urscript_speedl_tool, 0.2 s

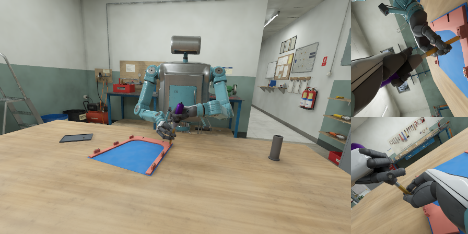R 2 278 748, 75 25 -61, -63 -1 -77, 0, tips 16 43 122, 21 53 124, 3 51 124. L -20 188 695, -69 33 -64, 72 22 -66, 0, tips 65 -96 79, 21 -32 78, 6 -29 65. Base. Camera 353, 1 24 97, 100 -4 0

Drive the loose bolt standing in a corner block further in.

speedl(in_tool([0.001, -0.003, 0.002, 0.37, -0.01, 0.00]), a=5) # right
rq_move(255) # right
set_thumb([0.000, 0.000, 0.000]) # right
set_index([0.000, 0.000, 0.000]) # right
set_middle([0.000, 0.000, 0.000]) # right
speedl(in_tool([0.001, 0.022, -0.004, -0.36, 0.00, -0.14]), a=5) # left
rq_move(255) # left
set_thumb([0.000, 0.000, 0.000]) # left
set_index([0.000, 0.000, 0.000]) # left
set_middle([0.000, 0.000, 0.000]) # left
set_base([0.000, 0.000, 0.00])
